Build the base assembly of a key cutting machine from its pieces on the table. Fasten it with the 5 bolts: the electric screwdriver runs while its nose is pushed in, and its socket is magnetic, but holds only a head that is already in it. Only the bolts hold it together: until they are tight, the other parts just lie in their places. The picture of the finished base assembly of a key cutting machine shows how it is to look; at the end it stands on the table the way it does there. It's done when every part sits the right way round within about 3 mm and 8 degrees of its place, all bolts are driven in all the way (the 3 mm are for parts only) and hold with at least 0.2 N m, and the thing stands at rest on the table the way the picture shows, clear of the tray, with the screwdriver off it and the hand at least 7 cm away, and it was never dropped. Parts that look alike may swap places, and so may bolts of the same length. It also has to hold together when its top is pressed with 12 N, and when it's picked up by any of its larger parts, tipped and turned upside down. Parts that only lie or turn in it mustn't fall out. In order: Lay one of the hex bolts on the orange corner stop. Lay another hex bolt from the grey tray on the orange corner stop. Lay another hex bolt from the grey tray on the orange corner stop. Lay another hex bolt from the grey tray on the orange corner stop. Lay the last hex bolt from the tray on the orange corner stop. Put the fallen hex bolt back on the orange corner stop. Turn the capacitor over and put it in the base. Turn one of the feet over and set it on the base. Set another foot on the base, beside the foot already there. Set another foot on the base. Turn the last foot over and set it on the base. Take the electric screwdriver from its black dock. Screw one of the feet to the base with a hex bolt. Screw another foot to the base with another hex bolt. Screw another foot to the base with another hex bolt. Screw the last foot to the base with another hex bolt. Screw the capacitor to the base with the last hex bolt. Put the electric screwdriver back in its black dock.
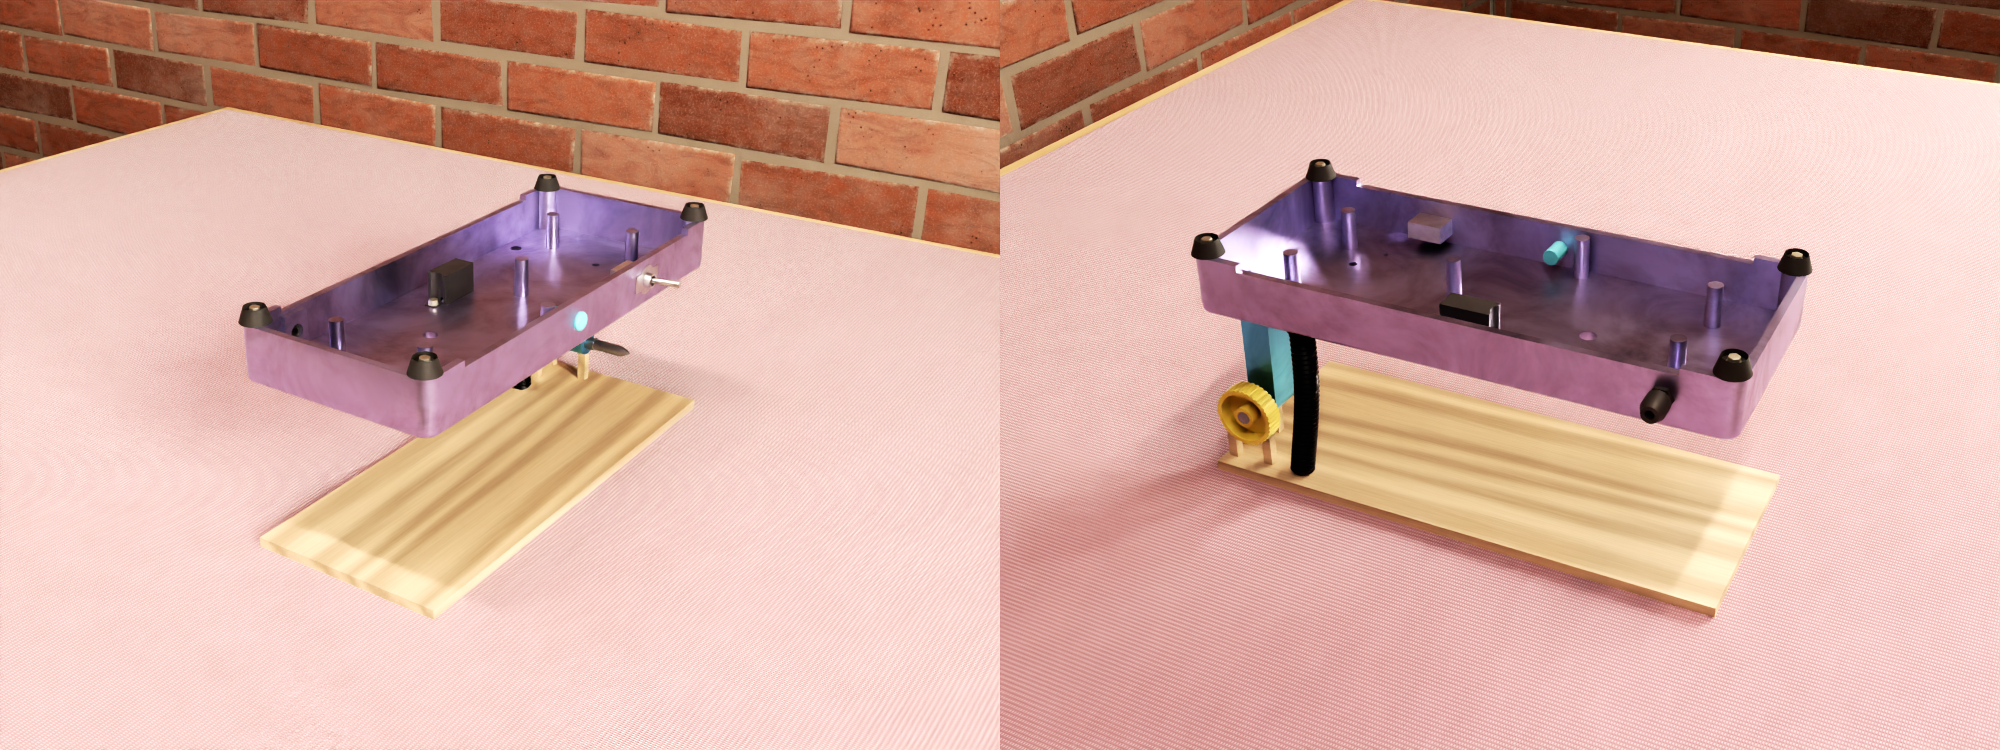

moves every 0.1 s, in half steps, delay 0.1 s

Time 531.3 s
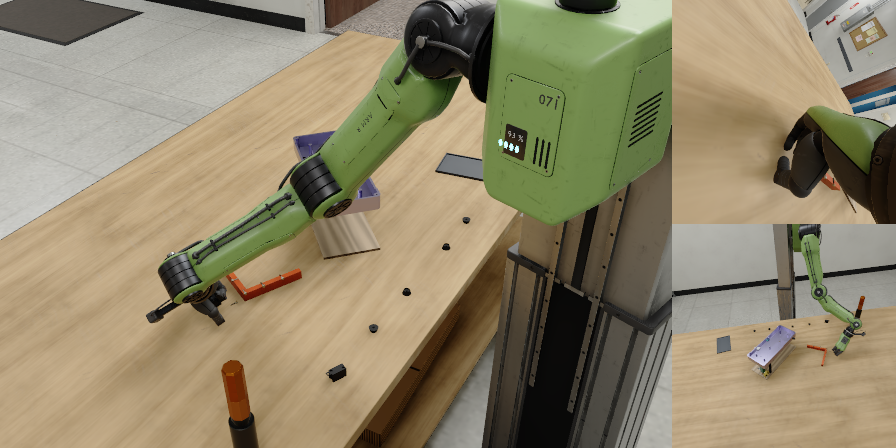C535 R434734502537592511461505592004t518534606i518561608m506543574r490540566e489652490

hold
Ri500500501
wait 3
Ri500500501
Ri500499501
R502500501
R500492500502498501500
R502482501503496499500
R506476502504496500500i500499499
R511476504506496500500
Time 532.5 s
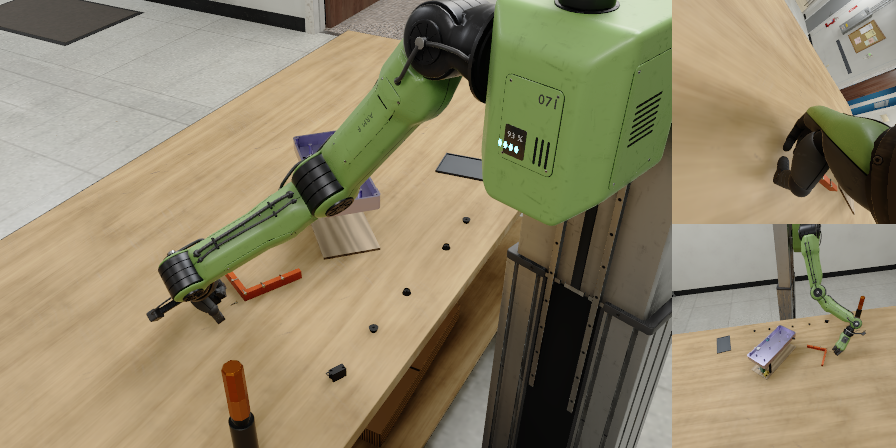C535 R434732502537592512460504591003t518534606i518561609m506543574r490540566e490652492

R513478505504494501500
R511480504504494500500
R512484502504496500500
R508490501
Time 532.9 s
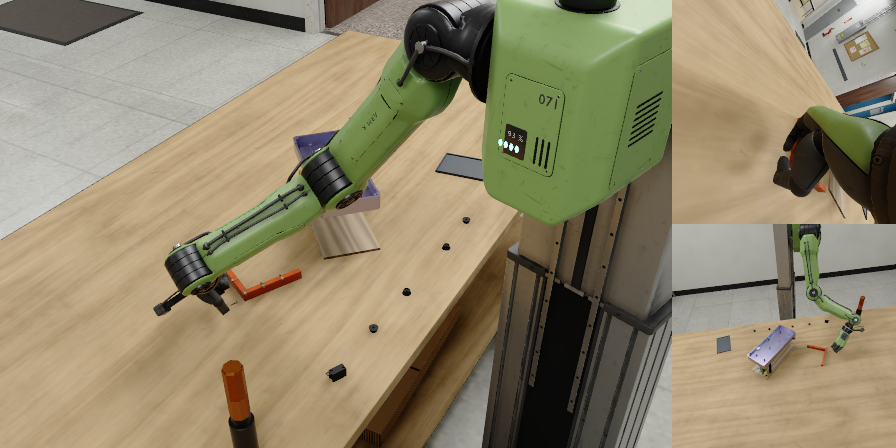C535 R437727503536592517456501590003t518534606i518560608m506543574r490540566e494652497

hold
R500498500
hold
hold
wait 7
